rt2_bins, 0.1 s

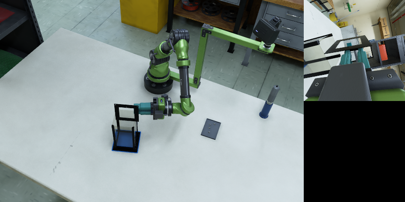R 411 91 267, 49 -87 1, -6 -2 100, 19. Camera 1149 536 1326, -58 -29 -76, -46 89 1

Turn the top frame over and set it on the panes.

0 129 127 128 119 151 127 226
